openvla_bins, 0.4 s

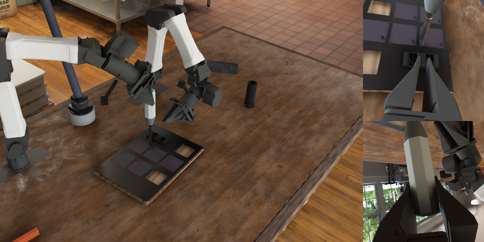R -101 -67 1206, 75 40 53, -23 -59 77, 34. L -55 -4 1329, -59 77 -23, -75 -43 50, 12. Camera 883, 4 -80 -60

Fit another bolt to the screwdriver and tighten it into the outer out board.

128 128 128 128 128 128 81 128 128 128 128 128 128 40
